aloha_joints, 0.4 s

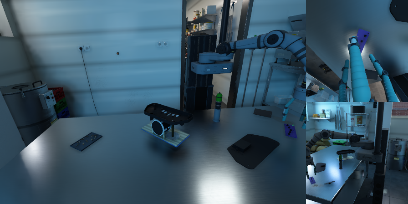R joints -29 -2 72 62 -15 54 -4, 606 314 66, -1 -1 -100, 35 -94 0, 90. Torso joints 827. Base. Camera 1286 -502 512, -93 3 -37, 5 100 -5
[-0.498, -0.036, 1.261, 1.080, -0.254, 0.944, -0.072, 0.70, 0.827, 0.000, 0.000, 0.000]

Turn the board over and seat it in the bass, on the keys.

[-0.496, -0.035, 1.290, 1.078, -0.237, 0.900, -0.065, 0.70, 0.827, 0.000, 0.000, 0.000]
